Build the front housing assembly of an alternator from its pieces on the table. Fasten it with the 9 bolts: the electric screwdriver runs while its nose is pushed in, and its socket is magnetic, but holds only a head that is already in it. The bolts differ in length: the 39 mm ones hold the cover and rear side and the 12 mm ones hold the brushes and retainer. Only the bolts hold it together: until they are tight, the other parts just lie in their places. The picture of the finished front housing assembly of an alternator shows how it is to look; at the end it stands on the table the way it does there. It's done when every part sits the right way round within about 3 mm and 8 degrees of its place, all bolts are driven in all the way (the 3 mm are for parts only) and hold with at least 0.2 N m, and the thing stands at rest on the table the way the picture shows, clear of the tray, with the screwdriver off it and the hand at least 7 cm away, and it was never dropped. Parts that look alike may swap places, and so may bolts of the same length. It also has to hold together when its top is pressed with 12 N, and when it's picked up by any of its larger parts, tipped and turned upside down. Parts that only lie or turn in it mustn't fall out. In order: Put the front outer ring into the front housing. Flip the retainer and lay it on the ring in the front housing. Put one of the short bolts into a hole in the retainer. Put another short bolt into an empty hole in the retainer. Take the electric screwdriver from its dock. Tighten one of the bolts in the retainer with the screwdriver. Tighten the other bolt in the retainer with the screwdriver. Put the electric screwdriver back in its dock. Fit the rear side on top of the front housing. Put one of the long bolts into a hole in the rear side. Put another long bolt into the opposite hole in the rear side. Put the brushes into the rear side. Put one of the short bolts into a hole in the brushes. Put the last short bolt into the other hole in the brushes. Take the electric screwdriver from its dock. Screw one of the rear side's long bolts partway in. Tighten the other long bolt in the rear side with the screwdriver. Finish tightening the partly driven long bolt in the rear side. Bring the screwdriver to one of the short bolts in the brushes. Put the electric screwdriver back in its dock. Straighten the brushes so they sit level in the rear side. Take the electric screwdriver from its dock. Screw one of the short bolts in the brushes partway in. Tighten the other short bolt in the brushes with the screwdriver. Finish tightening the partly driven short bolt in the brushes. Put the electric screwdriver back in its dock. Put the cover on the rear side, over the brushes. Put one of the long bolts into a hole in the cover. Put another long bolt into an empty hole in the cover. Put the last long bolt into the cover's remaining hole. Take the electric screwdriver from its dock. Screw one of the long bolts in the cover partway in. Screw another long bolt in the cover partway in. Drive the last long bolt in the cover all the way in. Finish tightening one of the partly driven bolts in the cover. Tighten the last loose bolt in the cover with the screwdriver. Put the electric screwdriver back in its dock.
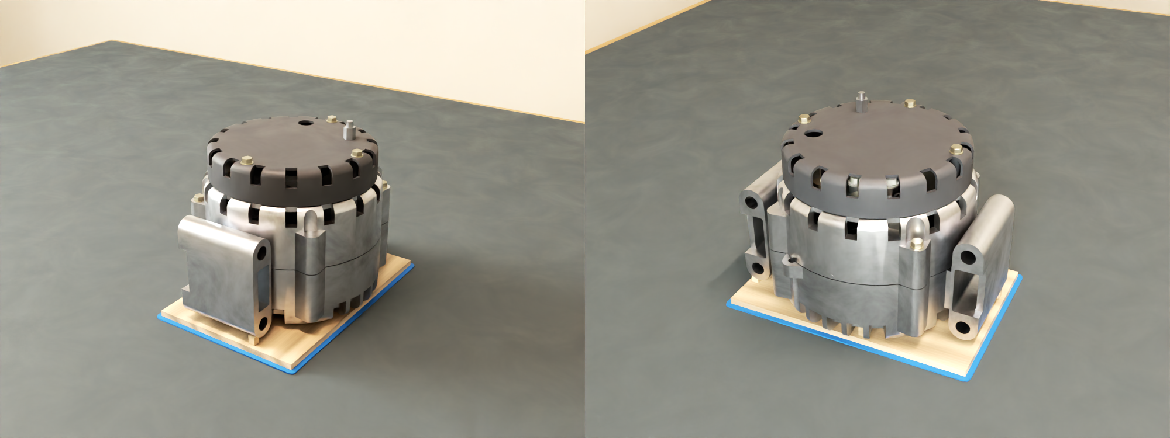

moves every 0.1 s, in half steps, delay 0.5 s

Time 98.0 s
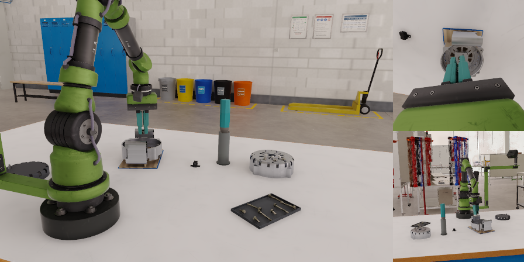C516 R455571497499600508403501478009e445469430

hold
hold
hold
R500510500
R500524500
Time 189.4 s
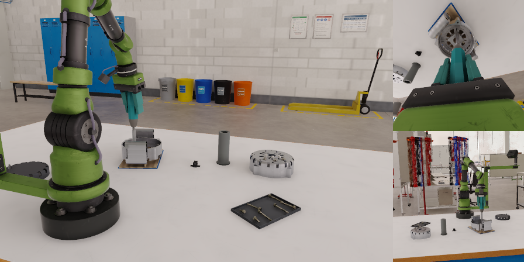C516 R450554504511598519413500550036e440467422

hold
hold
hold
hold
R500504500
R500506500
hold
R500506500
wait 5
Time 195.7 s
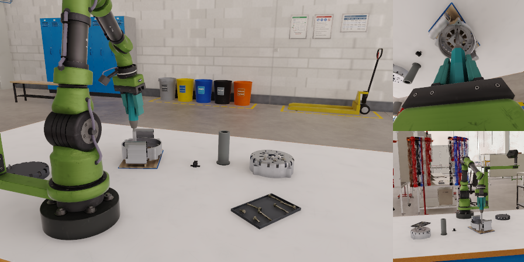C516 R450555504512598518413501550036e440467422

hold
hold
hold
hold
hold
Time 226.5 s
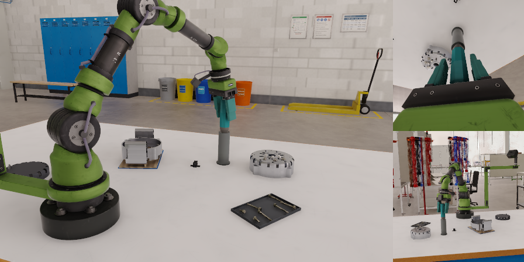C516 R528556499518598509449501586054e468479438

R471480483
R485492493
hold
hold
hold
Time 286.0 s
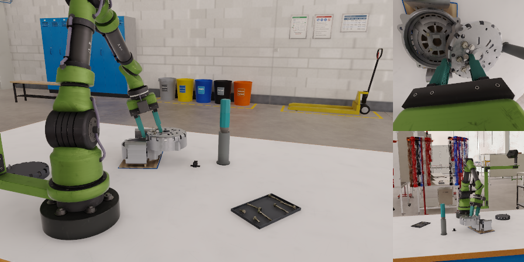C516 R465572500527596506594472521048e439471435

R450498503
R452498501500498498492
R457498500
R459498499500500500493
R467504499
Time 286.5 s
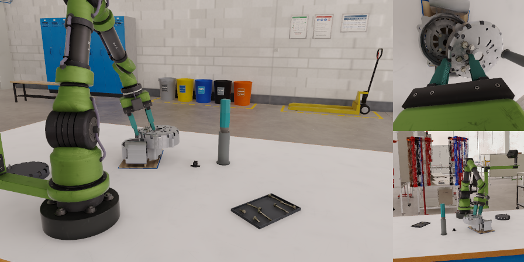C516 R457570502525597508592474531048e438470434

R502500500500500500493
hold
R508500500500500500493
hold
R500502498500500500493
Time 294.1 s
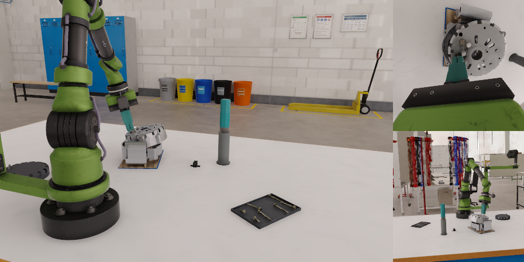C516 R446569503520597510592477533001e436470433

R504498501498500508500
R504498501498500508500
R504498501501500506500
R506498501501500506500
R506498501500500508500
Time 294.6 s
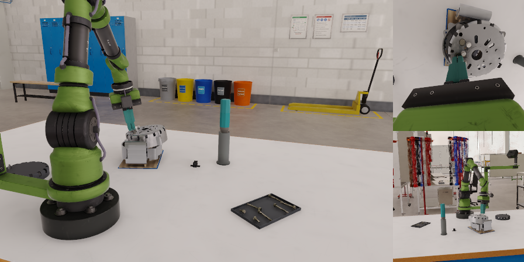C516 R447569503513599510593484533001e437469432

R504498501500500508500
R504498499501500506500
R504500499501500504500
R502500500499500504500
R502500500500500502500
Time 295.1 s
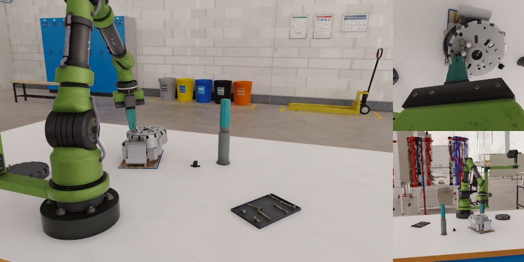C516 R448568503506599510594491533001e439469432

hold
hold
hold
hold
hold
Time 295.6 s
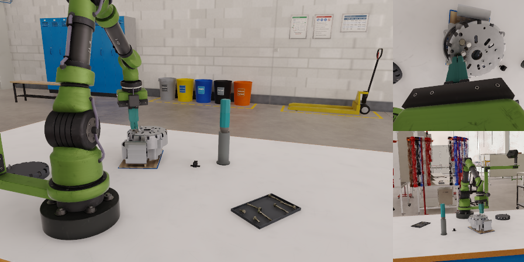C516 R449568503499600510594498533001e440469432

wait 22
R500504500500500500514
R500504500500500500508
hold
hold
hold
hold
hold
hold
hold
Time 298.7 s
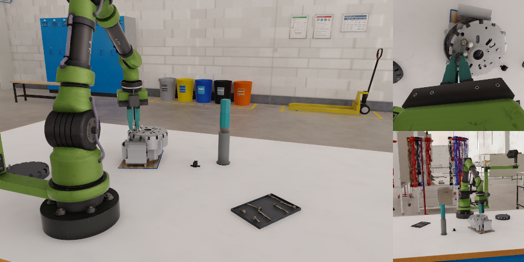C516 R449567502499600510594498533010e440469431

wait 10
R502500500
R502486500
R502472500500498500493
R507474504500490500500
R516484504498482500500
R522494503496476499500
R527498506496470499500
R533500510498464500500
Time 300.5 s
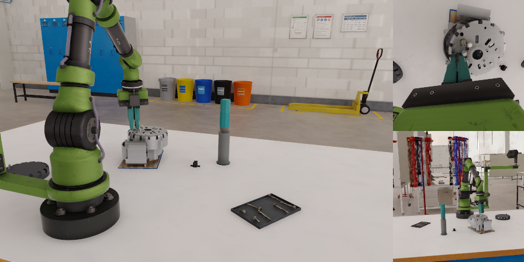C516 R449567502499600509594498533008e440469431

R535500508498464500500
R533500508497464497500
R534500506497464497500
R534500506497464497500
R534500506497464497500
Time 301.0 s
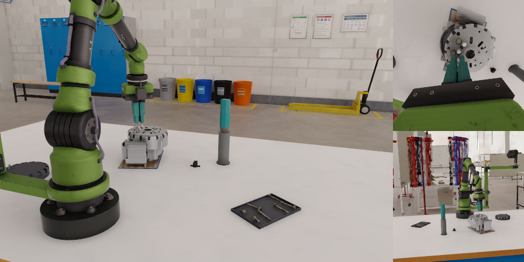C516 R454563503498600507587498550008e442470432

R534498506497464497500
R535500508498464498500
R538504505500464500500
R538506503500464500500
R539508501500464500500
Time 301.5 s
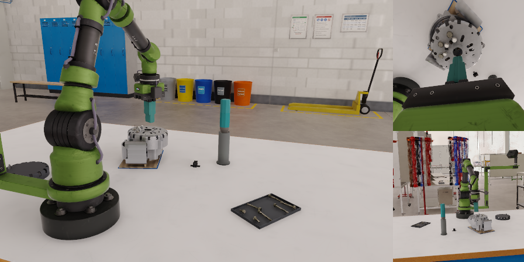C516 R463563505498600503565499576000e445472436

R537508500500464500500
R537508500500464502500
R534512502500466502500
R526522502500474500500
R516532500502482500500
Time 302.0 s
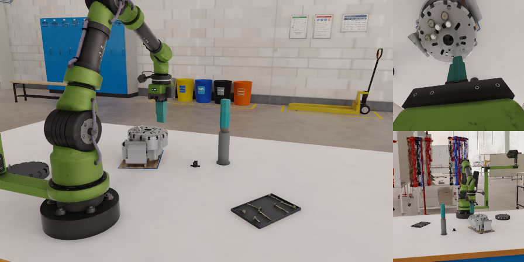C516 R473563507498600501535500594000e450474440

R506540499500490500500
R500538500
R498522500
hold
hold
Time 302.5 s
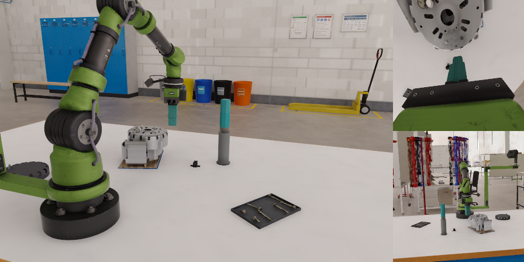C516 R482567507497600500505500600000e456477443

hold
hold
hold
hold
hold
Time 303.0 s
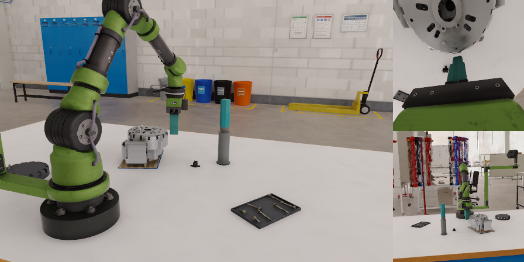C516 R483574507497600500500500600000e457478445

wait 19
R500504500
R498518500
R494532499
R494538501502500500500
R494536501
R494530501
R494520501
R494510499
hold
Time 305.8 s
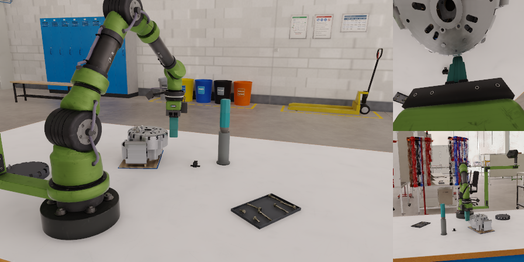C516 R482577507497600500500500600000e458479446

R498502500
hold
hold
R496500499
R494500501
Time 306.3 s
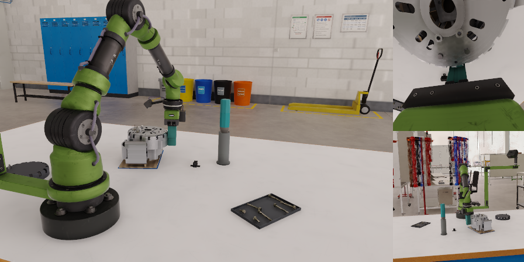C516 R481584507497600501500499600000e459481448

R492500500
R488502499
R486502499
R500500500500500500500
R500502500
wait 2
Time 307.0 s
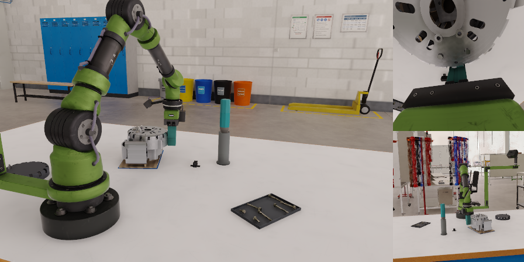C516 R481584507497600501500499600000e458481448

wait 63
R498502500500500502500
R498502500497500503500
hold
R498498500
hold
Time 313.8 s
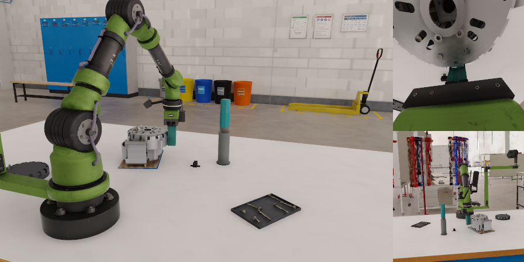C516 R481584507497600501500499600000e458481448

R498496500
hold
R498498500
hold
R496498499
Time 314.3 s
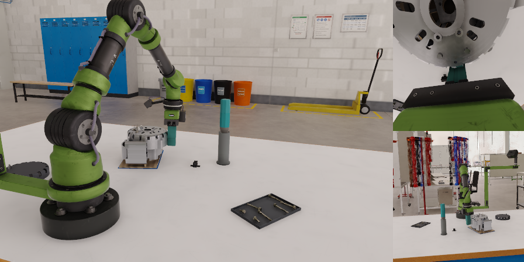C516 R481584507496600500500500600000e459481449

hold
R496498501
R496500501
hold
R496500499
hold
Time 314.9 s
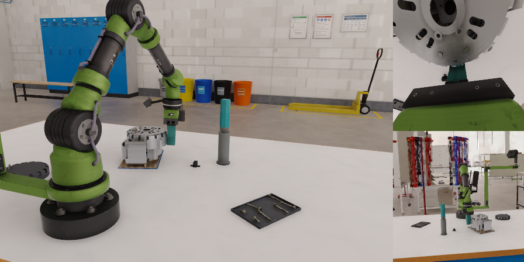C516 R480583507496600500500500600000e458481448

R496502501
hold
hold
R500500500
hold
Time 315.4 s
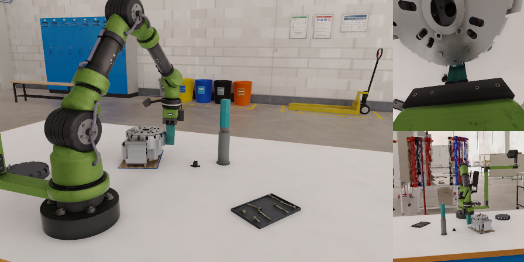C516 R479583507496600500500500600000e458481448

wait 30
R498500500
R496500499
R496500501
R494502501
R494502501
R492502500
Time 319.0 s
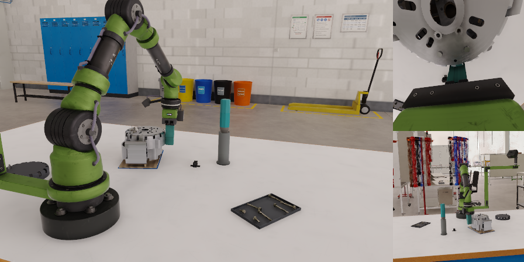C516 R479583507496600500500500600000e458481448

R492502500
R494502501
R494502501
R494502501
R494502501
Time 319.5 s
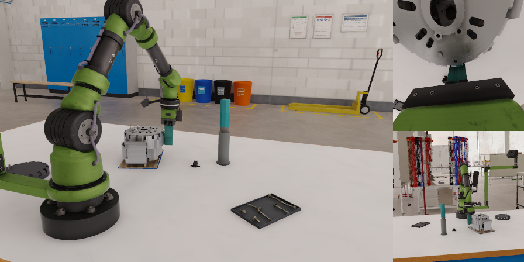C516 R478584507496600500500500600000e457480448

R494502501
R494502501
hold
hold
hold
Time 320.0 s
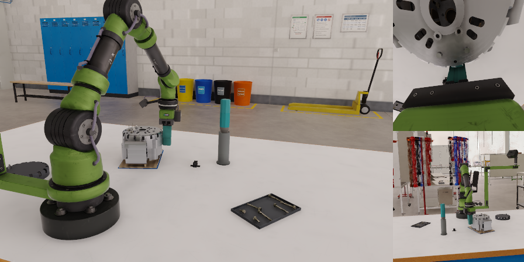C516 R476584507496600500500500600000e457480448

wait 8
R502498500500498500534
R506494499
R510488500500500500500
R508476500
R506462499
R504448499
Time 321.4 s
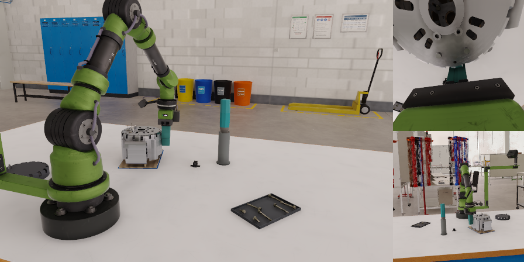C516 R475584507496600500500500600000e457480448

R498440500500500500532
R485436501
R467440501500500502500
R447452498499500504500
R439464498499500504500
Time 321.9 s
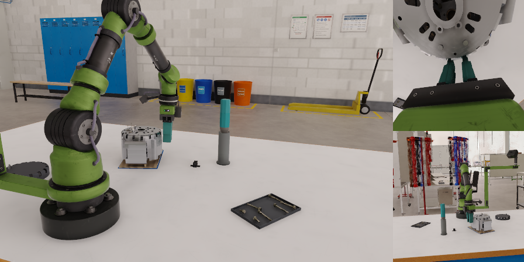C516 R477579507496600500500500600028e456479446

R449474501499500504500
R463482502499500504500
R481492502
hold
hold
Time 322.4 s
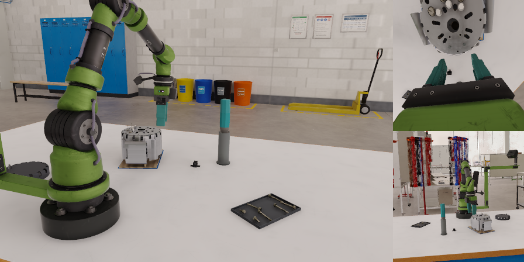C516 R471563507495600500500500600060e451474440

hold
hold
hold
hold
hold
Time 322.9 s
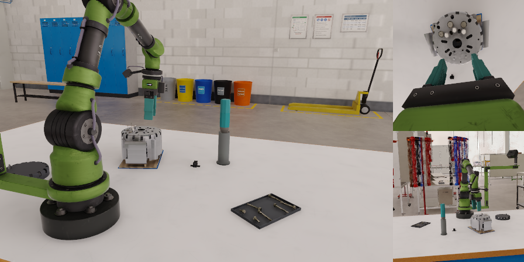C516 R462559507492600499500501600060e448472438

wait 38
R502498498500498500472
R510490490501492504500
R519482478500484508500
R528474465499474512500
R536468459497468514500
R543468456497466514500
R544474453496466516500
R544480453494466515500
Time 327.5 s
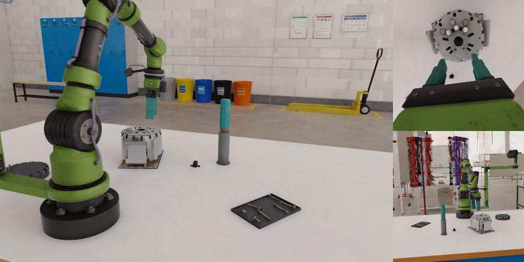C516 R464558505490600500496500600060e449472437

R544486453493464515500
R546492453493464513500
R546498451491466512500
R547500449491466514500
R547500449491464514500
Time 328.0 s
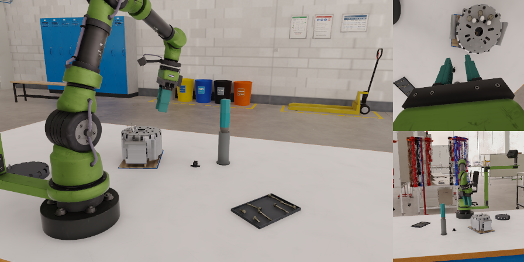C516 R475550494478597493467500594032e452471432

R548502450489464512500
R548504450488464509500
R548506450488464509500
R548508451488464509500
R548512451486466509500
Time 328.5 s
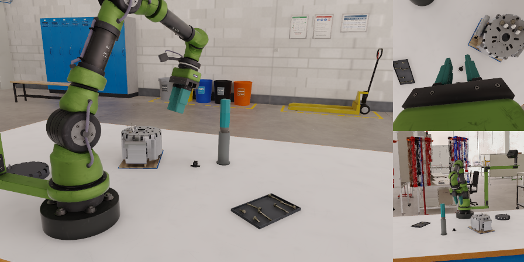C516 R487548480471593477438500578032e459473433

R548514451486466507500
R550514452486464507500
R552516450484464507500
R553518448485466505500
R553520447485466503500
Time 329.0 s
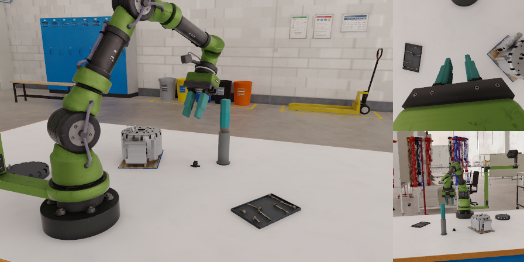C516 R500550467473586457415500553032e466477435

R553522448485464501500e515506495
R552524450485464501500
R554526453484464500500
R554528453484466500500
R554530453484466498500
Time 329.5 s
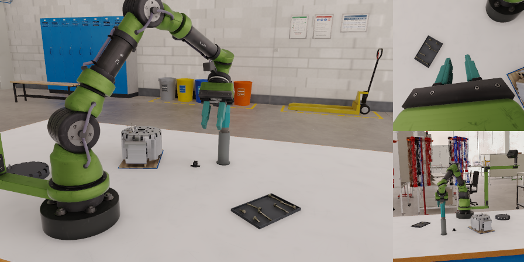C516 R514554453485578439403500523032e471480437

R556534453484466496500
R555538457486464497500
R553542457486464497500
R555550457485466494500
R557556458485466493500
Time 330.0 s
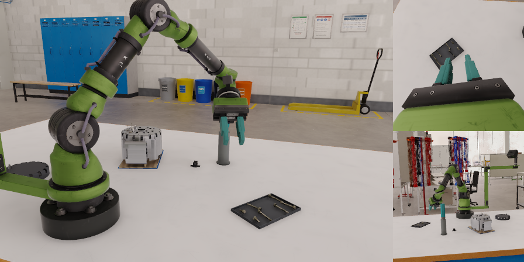C516 R529562439507567426400500490032e475482437

R554558461488466491500e533526501
R547556466490470491500
R534546475493476494500
R522532483495482497500
R510514490
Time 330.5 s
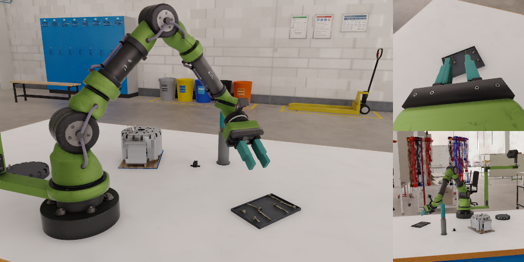C516 R544574427534555424409499458032e480486438

R502504498
hold
hold
hold
hold
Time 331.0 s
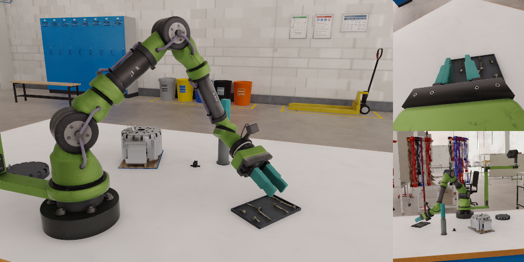C516 R554586420553547430421499439032e487493439

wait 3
R500500500500500500482
R500510500
R498528500500500498500
R498534500
R498530500
R500520500
R500514500
R500508500
hold
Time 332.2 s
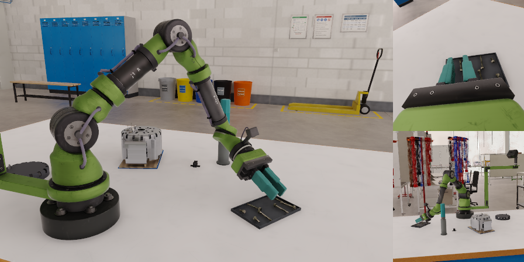C516 R554588420554547430421500439015e488495440

R498504500500500500486
hold
hold
hold
hold
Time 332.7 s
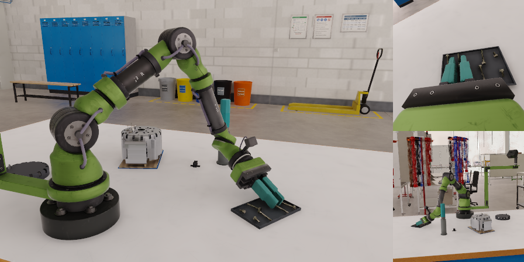C516 R554593420554547430421501439014e490498442

hold
hold
hold
hold
hold
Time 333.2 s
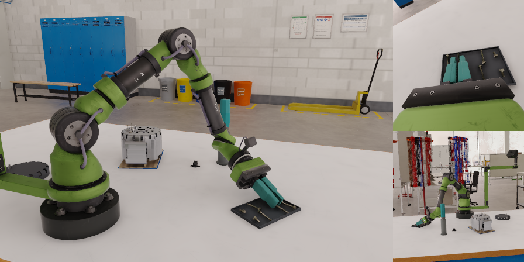C516 R554593420554546430421501439009e490499442

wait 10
R500500500
R497482503502498502500
R490464510505496505500
R476460532510492509500
R464466549516486512500
R453466563519480517500
R447466570520478521500e452444460
R447468572519478523500
R447472572519478523500
R446476574519478523500
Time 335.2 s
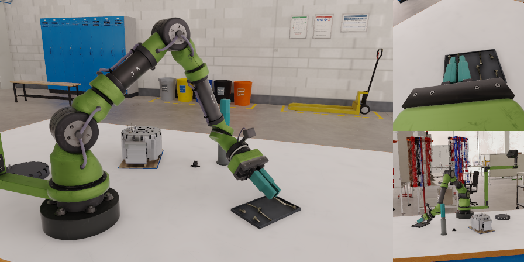C516 R551588423555551434423501436009e486492439

R446478574519478525500
R444480573517478526500
R444480573515478526500
R444482573515478526500
R444482573514478528500
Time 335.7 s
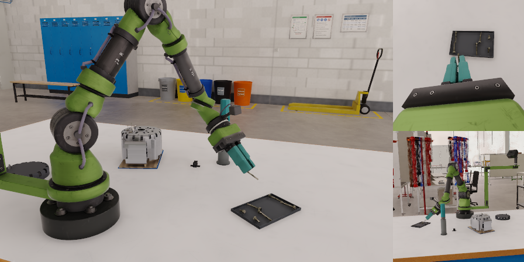C516 R537579442555571456437500422009e472478430

R442480573512478529500
R440480573512478529500
R439482570510478529500
R439480570510478529500
R439482570508476528500e521510505
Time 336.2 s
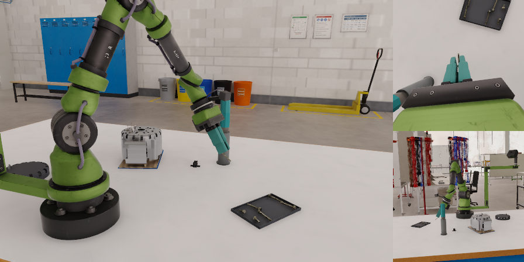C516 R522573462543588479455500411009e464472425

R439484568505476530500
R439486568505478530500
R436486572505478530500
R437488570503478531500
R438490566501478531500
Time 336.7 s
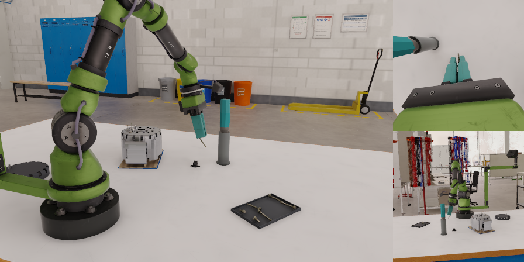C516 R505567481520598495475500403009e464472424

R438490566500478529500
R440490564500478529500
R443492563498478528500
R448496556498482526500
R462502543498486518500
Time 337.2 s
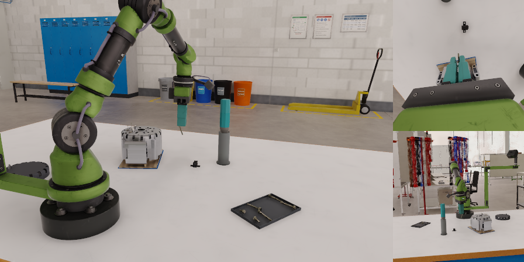C516 R488563500492600500496500400009e472478431

R475508527497492512500
R489506512499496506500
hold
R500500500
hold
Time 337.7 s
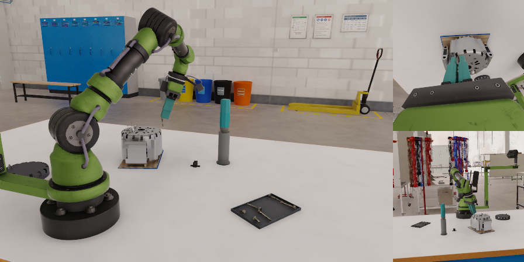C516 R472561517466594494516500401009e479490446

hold
hold
hold
hold
hold
hold
